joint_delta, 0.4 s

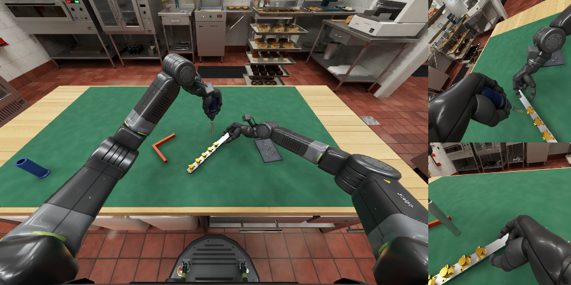R joints 65 34 -77 75 88 -29 39, 597 -57 53, -13 71 -70, 99 10 -8, 23, tips 15 20 125, 15 74 126, 7 43 74, -10 40 66, -21 39 60. L joints 69 12 -41 83 52 -86 3, 578 7 230, 1 -2 -100, -71 71 -2, 19, tips 18 -27 124, 24 -62 126, 5 -62 126, -10 -43 56, -21 -41 51. Torso joints 265. Base. Head 0 46. Camera 106 -1 591, 65 0 -76, 0 -100 0

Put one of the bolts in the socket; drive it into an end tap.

R500500500501500500500501t500500500i500500500m500501500r500500500l500500500 L471518502451500557436485t500484496i499507498m500511495r500500500l500500500 B500500500
